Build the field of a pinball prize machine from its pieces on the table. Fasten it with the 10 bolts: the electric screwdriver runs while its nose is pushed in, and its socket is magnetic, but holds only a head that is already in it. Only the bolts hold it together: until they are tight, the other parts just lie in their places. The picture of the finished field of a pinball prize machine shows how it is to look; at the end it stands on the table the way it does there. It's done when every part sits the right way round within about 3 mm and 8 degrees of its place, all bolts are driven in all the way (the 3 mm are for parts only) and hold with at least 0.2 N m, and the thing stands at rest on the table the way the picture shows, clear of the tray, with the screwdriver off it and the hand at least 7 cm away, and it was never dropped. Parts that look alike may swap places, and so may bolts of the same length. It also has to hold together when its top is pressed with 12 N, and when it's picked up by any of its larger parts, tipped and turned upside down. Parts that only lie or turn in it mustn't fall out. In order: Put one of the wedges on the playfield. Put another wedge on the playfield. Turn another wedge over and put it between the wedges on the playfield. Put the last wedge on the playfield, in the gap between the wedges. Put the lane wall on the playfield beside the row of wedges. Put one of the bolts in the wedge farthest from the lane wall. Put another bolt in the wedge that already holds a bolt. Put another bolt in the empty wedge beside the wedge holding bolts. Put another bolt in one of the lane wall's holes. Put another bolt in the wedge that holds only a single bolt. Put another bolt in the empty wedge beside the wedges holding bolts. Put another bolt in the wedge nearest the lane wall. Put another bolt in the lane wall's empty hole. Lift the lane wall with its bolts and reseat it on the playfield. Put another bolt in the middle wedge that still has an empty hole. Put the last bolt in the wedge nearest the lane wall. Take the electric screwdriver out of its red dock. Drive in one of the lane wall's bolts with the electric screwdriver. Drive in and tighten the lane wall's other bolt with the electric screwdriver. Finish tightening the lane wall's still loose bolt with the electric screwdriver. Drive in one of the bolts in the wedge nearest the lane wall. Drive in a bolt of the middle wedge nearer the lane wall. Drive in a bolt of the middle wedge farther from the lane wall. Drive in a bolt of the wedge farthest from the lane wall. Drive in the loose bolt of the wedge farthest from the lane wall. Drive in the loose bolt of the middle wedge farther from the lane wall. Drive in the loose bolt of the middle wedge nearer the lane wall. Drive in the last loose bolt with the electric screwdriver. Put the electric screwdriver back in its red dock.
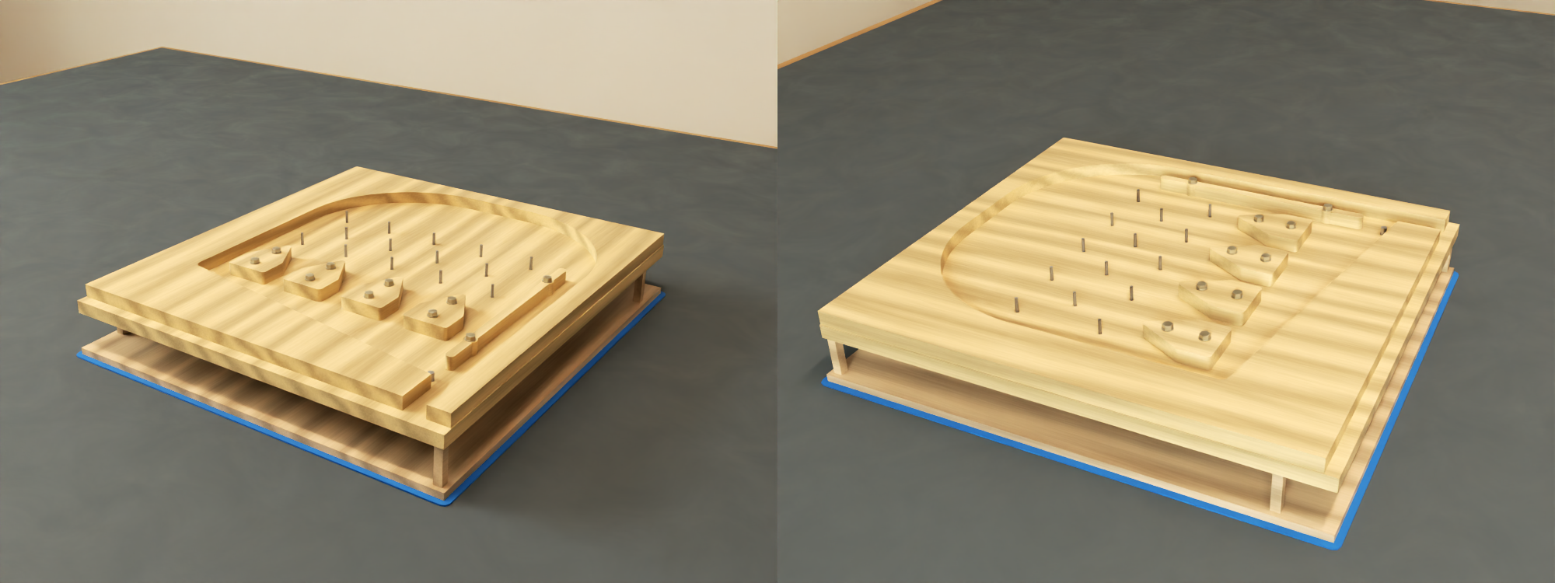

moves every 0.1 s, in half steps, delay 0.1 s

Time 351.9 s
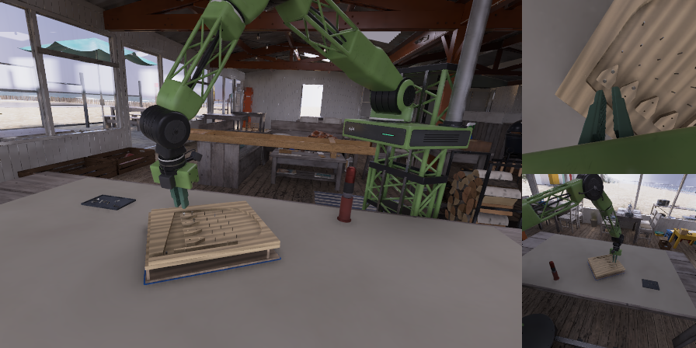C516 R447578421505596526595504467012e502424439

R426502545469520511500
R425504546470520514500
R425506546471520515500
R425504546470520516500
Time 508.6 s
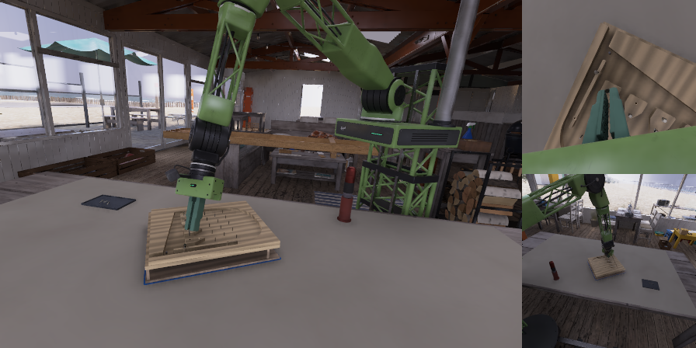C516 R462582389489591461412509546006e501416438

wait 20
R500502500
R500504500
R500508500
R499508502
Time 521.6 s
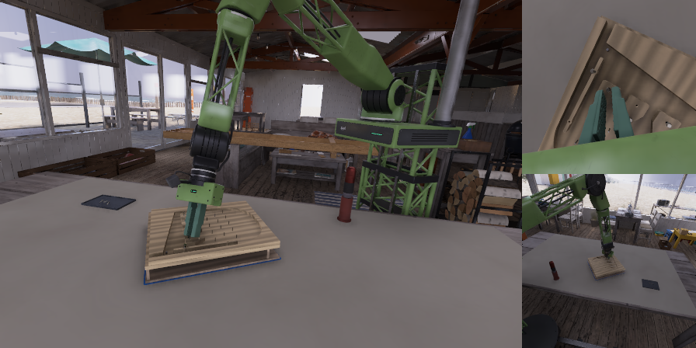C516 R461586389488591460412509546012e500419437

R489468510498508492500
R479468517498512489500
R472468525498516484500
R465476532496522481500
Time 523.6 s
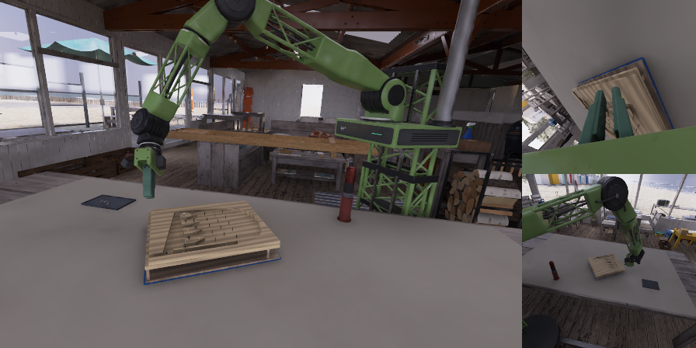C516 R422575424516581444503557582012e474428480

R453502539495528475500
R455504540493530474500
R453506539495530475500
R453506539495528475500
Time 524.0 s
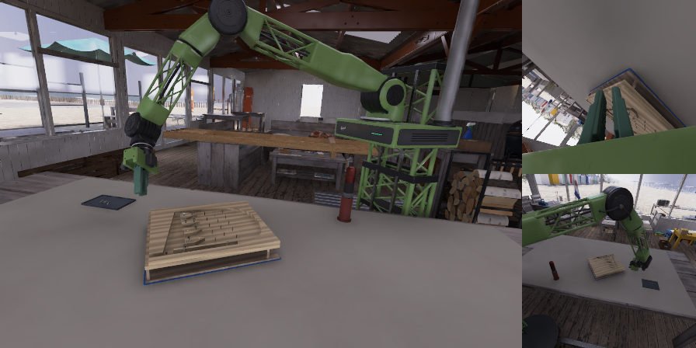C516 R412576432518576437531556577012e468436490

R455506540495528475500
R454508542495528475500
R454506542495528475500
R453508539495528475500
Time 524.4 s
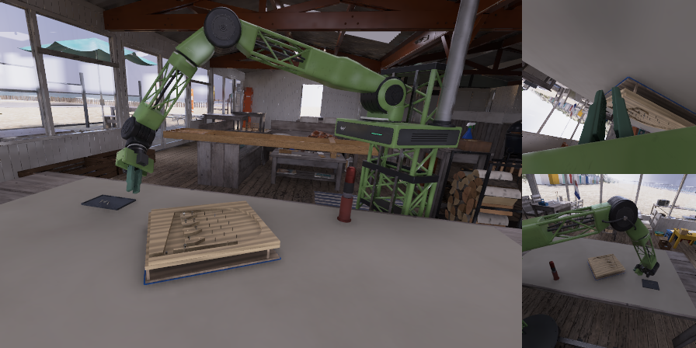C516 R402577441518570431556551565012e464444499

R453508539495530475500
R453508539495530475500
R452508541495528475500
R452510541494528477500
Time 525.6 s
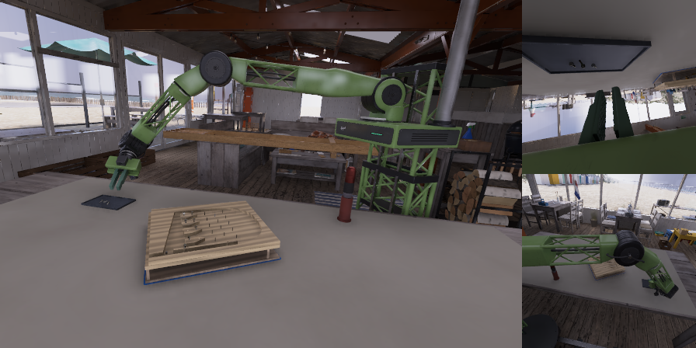C516 R372585466504555417599509510012e456473523

R476516518498514489500
R487510508499508494500
R495504504
hold
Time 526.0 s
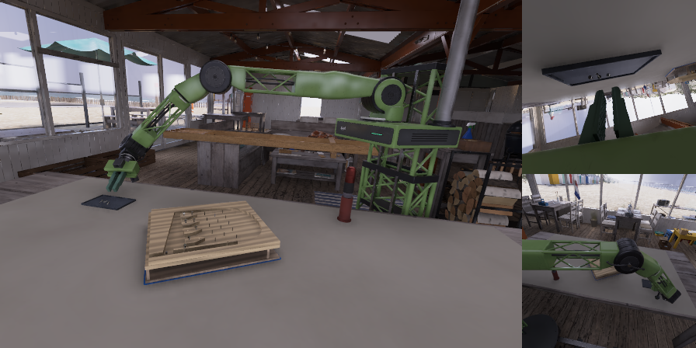C516 R367588470500554416600500500012e456479526

hold
hold
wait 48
R500504496500500500503
R501508487504498500503
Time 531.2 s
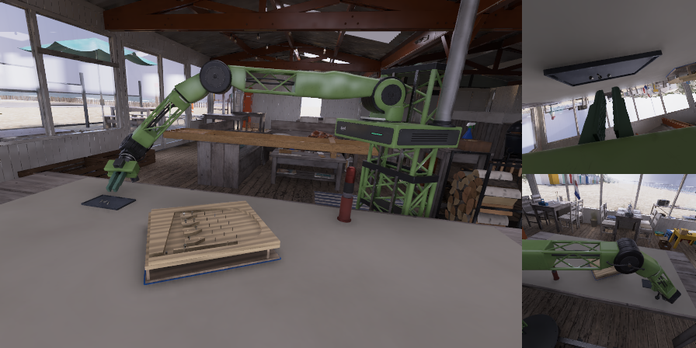C516 R367588471499554416600500499012e456479526

R504514476510494499496
R505516467514492500500
R505522467516494501500
R504520472513496501500
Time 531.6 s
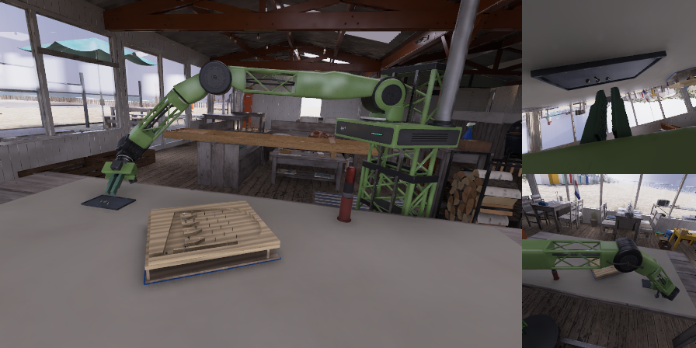C516 R368591466502559419600500503009e456480522

R503518481509496501500
R502514489
R502510497
R500506500
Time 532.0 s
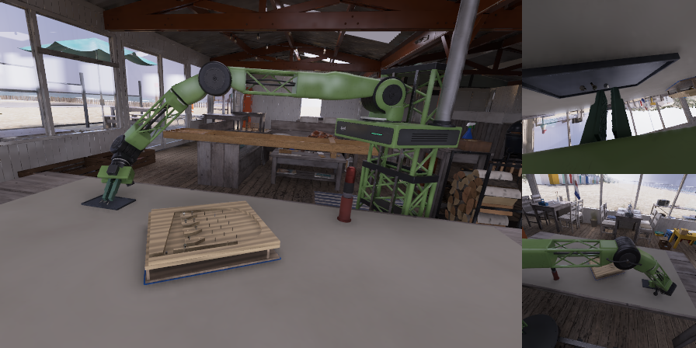C516 R368595462504564423600500506009e456482517

hold
R500504500
R500502500
R502504501
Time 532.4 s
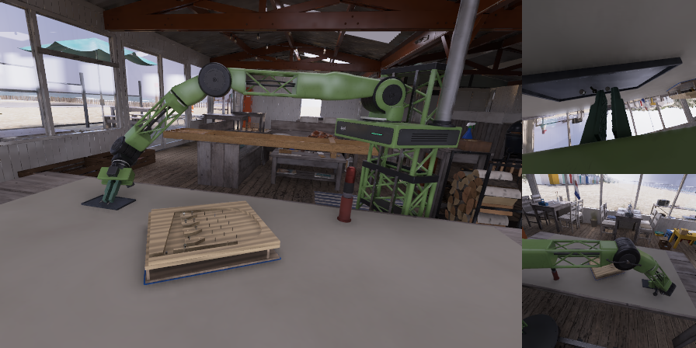C516 R369596462504564423600501505009e456482517

R502504501
hold
R500502500501500498491
hold
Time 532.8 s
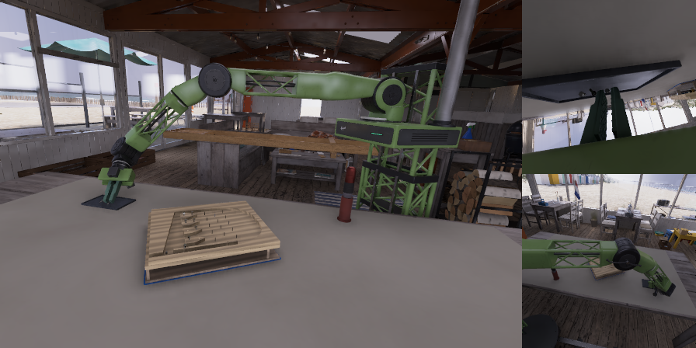C516 R369596462504564423600501505009e456483517

hold
hold
hold
hold
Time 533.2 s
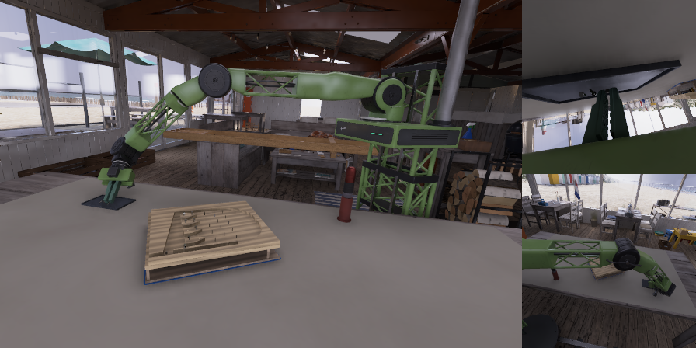C516 R369596462504564424600500505006e456483517

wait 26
R500496500
R500488500
R502474497501498503500
R506464494501494506500
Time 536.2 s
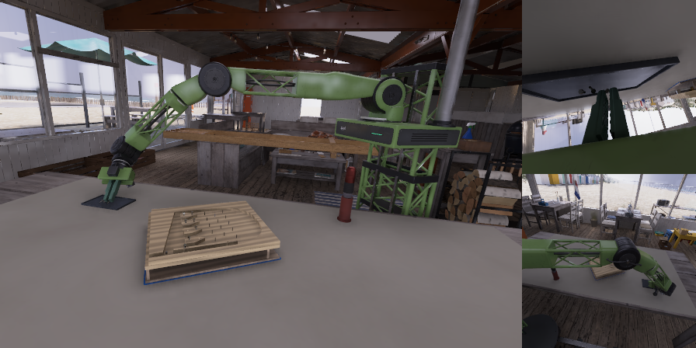C516 R369595462504564424600500505006e456482517

R515458491501490510500
R523458486499486513500
R532458480500482519500
R538468475500476522500
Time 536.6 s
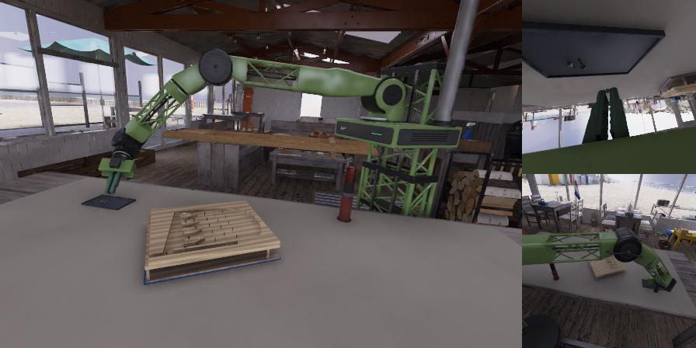C516 R373586459505565424599509513006e457471516

R542474472501474524500
R543480471500472526500
R545482472500472526500
R545486472500472526500
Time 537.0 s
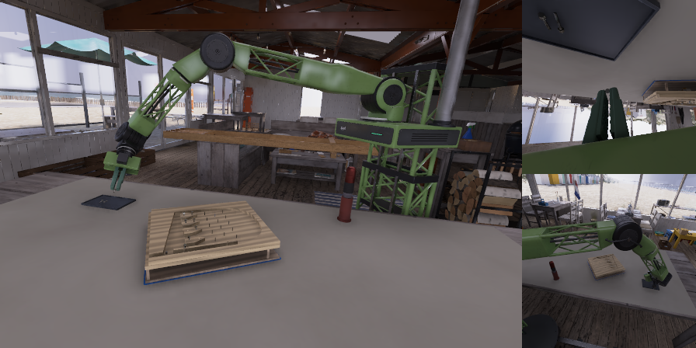C516 R381580453507566425591527532006e459459511

R545488472500472526500
R545488472500472526500
R545490472501472524500
R545490472499472523500
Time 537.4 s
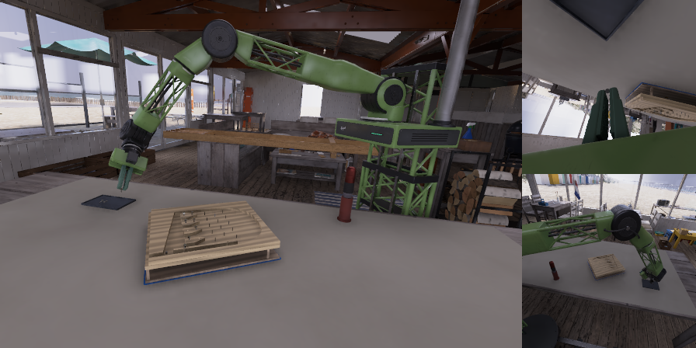C516 R391578447509567427576543549006e461450506

R545490472498472525500
R545492472498472525500
R543492471498472525500
R542494472501470524500
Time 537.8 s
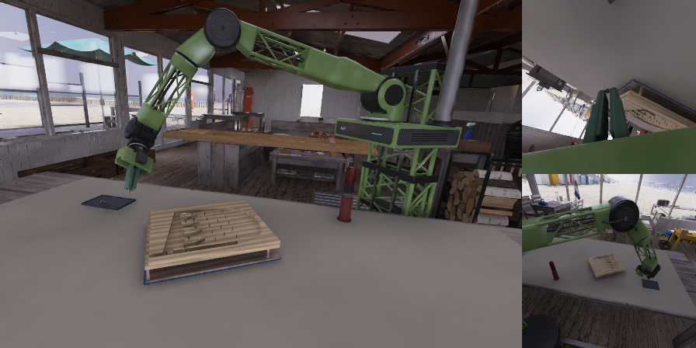C516 R400576441511568428555556562006e464443501

R543494473501470524500
R545492472498470525500
R545494472496472524500
R545496472498472522500
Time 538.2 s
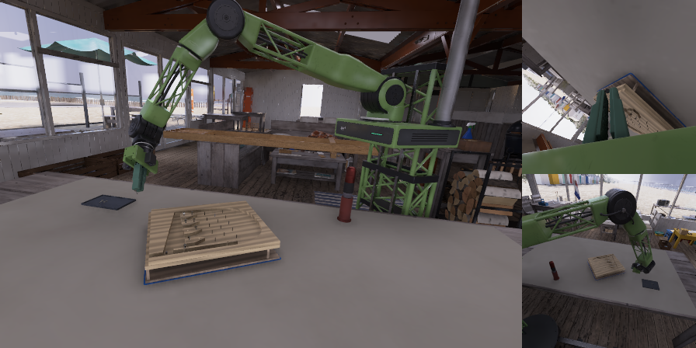C516 R410574435514570430529565571006e467437495

R545496472499470523500
R543494471498470525500
R543496473498470525500
R545498472498470522500
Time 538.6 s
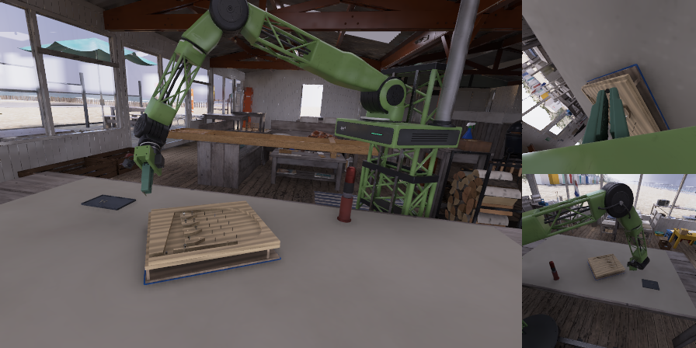C516 R419573429516572432501568573006e470432489

R545496472498470522500
R542498472498470522500
R542496472498470522500
R545498472498470522500
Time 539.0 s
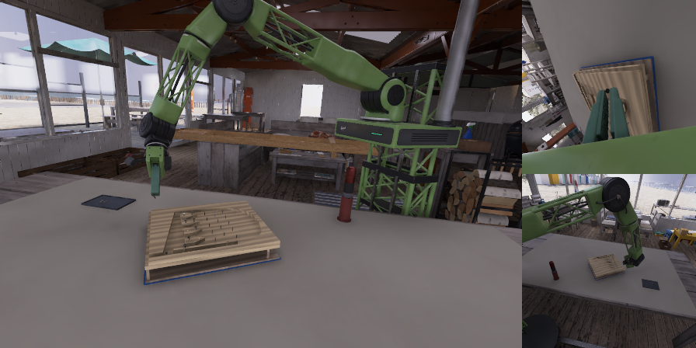C516 R429573423518574435474568569006e473428483

R543498473498470522500
R543500473498470522500
R542500472496470521500
R543500473496468521500
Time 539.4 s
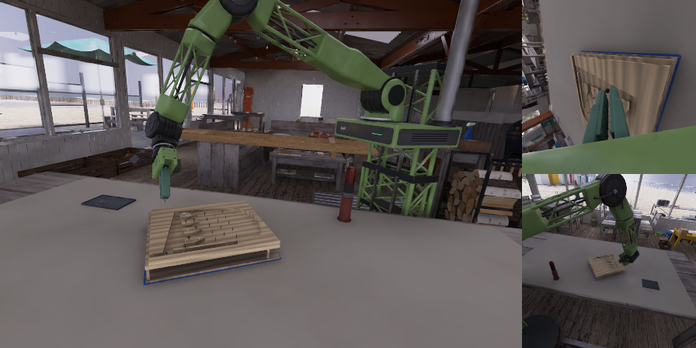C516 R438573417520575438448562559006e477424477

R542500472498468522500
R543500471498468522500
R545500472496468521500
R543502473496470521500
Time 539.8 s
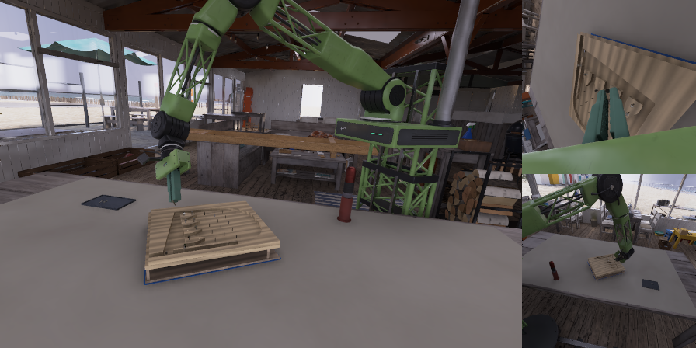C516 R447573411522577441427553542006e480421470

R543502473497470519500
R542500472497468519500
R542502472495468518500
R543504473495468518500
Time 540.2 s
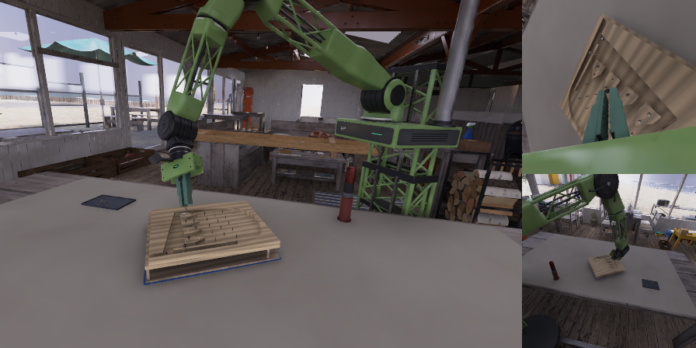C516 R457573405524579444412542522006e485418463

R542504472495468518500
R542504472497466519500
R543506473495466518500
R543508473495468518500
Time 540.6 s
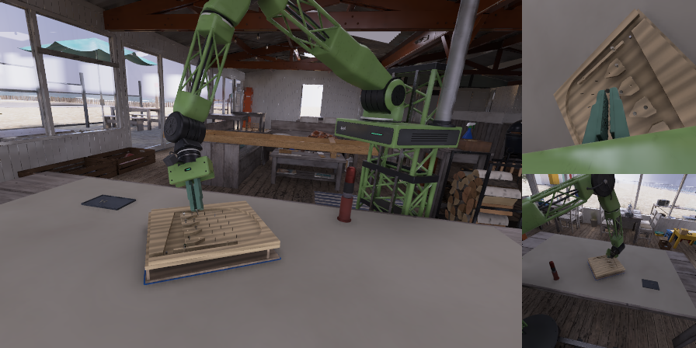C516 R466574400526581447404529498006e489417456

R541508474495468518500
R542508472495466518500
R543512473495466518500
R543516473495466516500
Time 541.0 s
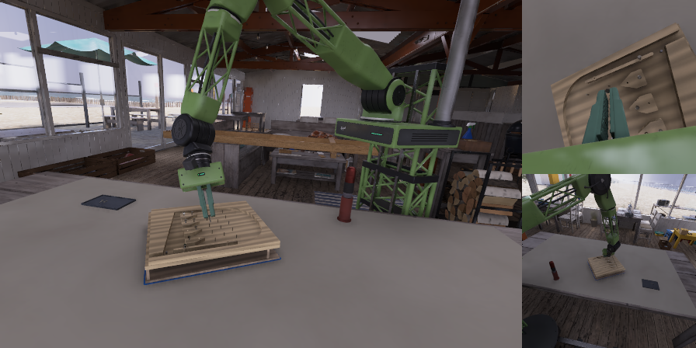C516 R475576394528583451405516474006e493416449

R540518476495470516500
R534520477496472514500
R529520481497476512500
R523520486496482509500
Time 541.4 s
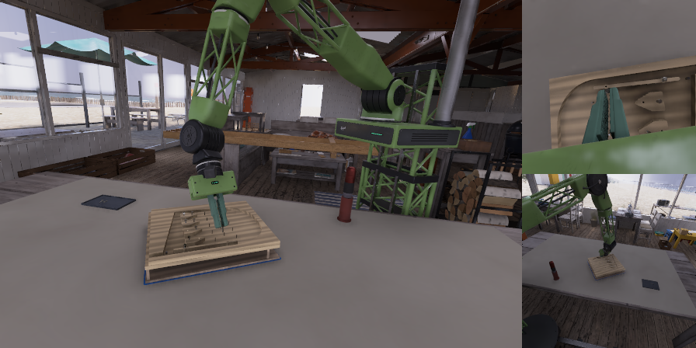C516 R483580389529584454412505453006e497418442

R515514491498488506500
R505506496
hold
R499500502
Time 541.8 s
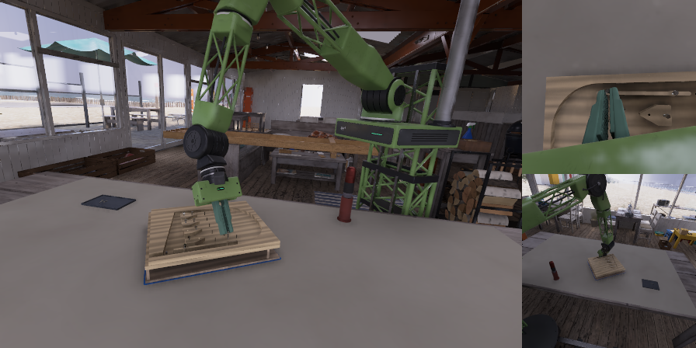C516 R485582387529585456416501446006e498420438

hold
hold
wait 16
R499504502497500501500
R499506502496500502500
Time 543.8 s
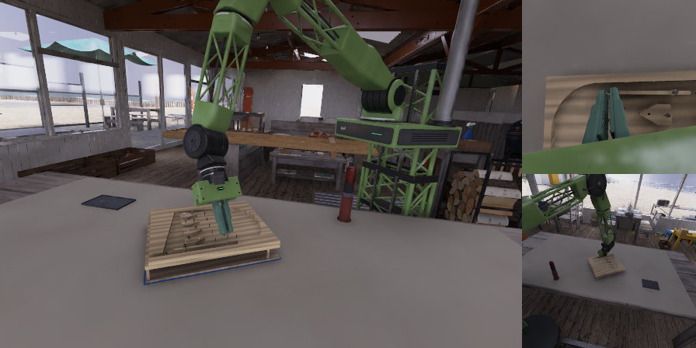C516 R485582388529585456416501446006e498420438

R499506502498500503500
R499506502498500503500
R499506502
R500506500
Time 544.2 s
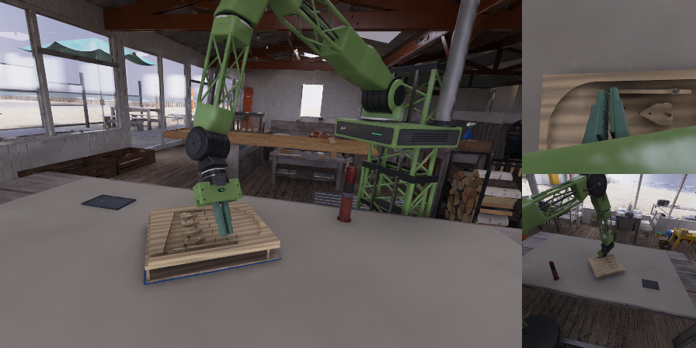C516 R485584388527584454416498446006e497420439

R501506498
R500506500
R500504500
R500504500
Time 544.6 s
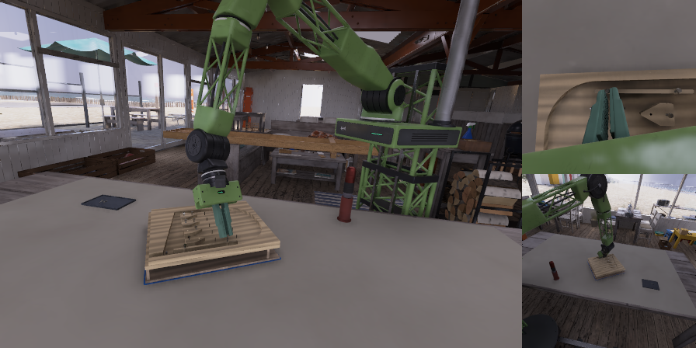C516 R485585388527584454416498446006e497422439

hold
hold
hold
hold
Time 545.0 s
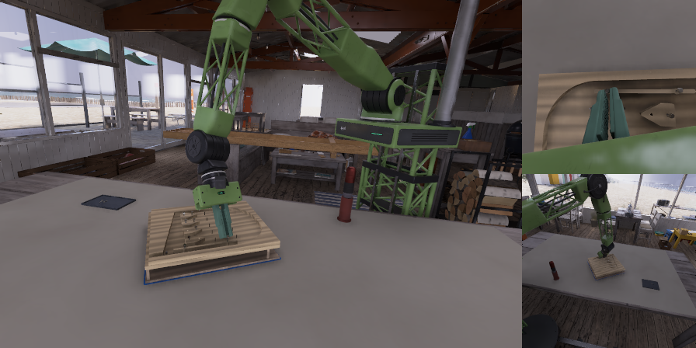C516 R485585388527584454416498446006e497422438

hold
hold
hold
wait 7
R502500501
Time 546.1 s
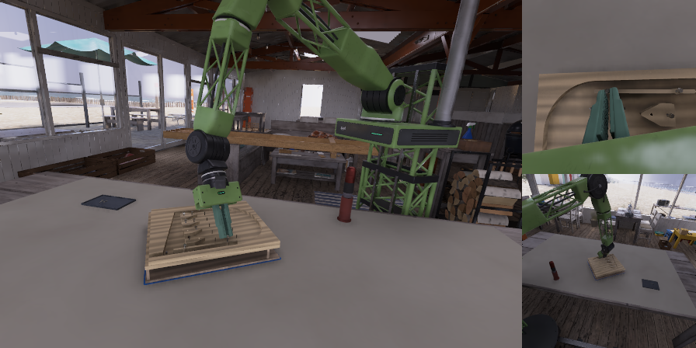C516 R485585388527584454416498446006e497422438

R502502501500500500515
R500502500500500500506
hold
hold
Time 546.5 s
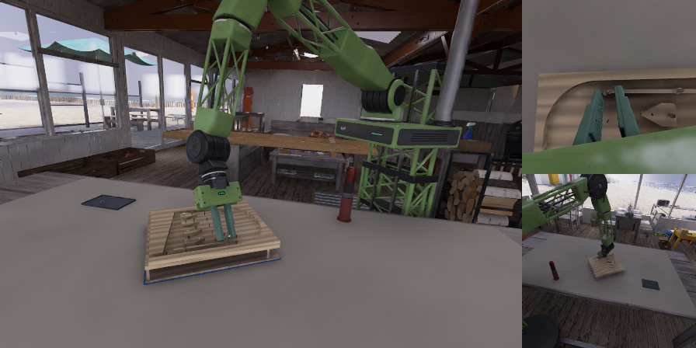C516 R485586388527584454416498446012e497422438

hold
hold
hold
hold
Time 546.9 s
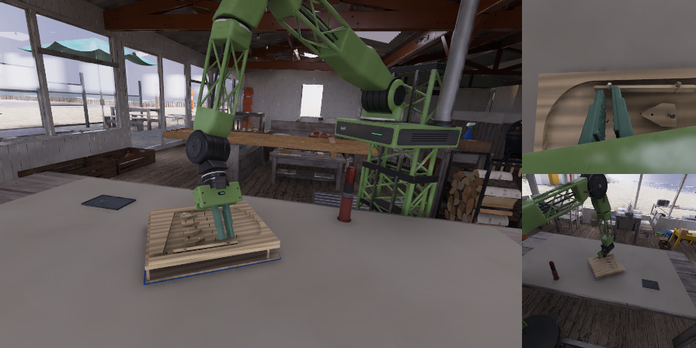C516 R485586388527584454416498446012e497422438

hold
hold
hold
hold
hold
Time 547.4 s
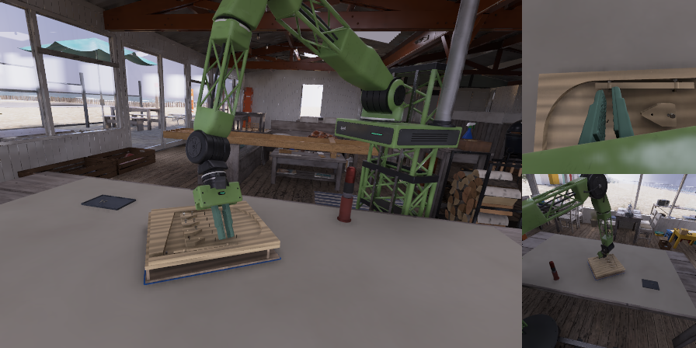C516 R485586388527584454416498446012e497422438

hold
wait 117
R500492500
R500482500
R502468501
